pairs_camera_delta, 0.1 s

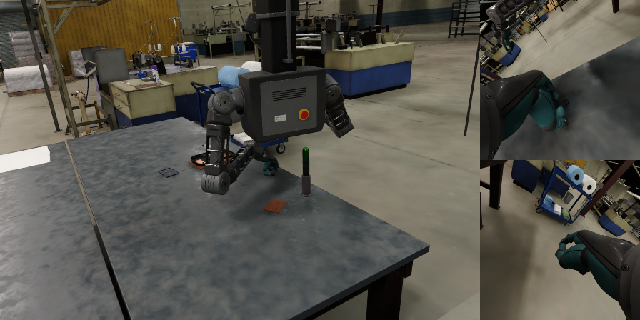R 455 -196 2371, 6 90 44, -14 -43 89, 0, tips 33 78 94, 28 110 122, 6 40 64, -10 38 59. L 168 80 1903, 11 91 39, -73 34 -60, 8, tips 18 -30 106, 18 -64 108, 6 -44 74, -10 -41 66. Base. Camera 772, -8 -93 -36

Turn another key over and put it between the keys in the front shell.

R: thumb thumb_x=+0 thumb_y=+0 thumb_z=+0 index index_x=+0 index_y=+0 index_z=+0 middle middle_x=+0 middle_y=+0 middle_z=+0 ring ring_x=+0 ring_y=+1 ring_z=+0 | L: position x=+0 y=+3 z=+1 grip=-1 thumb thumb_x=+0 thumb_y=+0 thumb_z=+0 index index_x=+0 index_y=+0 index_z=+0 middle middle_x=+0 middle_y=+0 middle_z=+0 ring ring_x=+0 ring_y=+0 ring_z=+0 | base forward=+0 left=+0 turn_left=+0.0
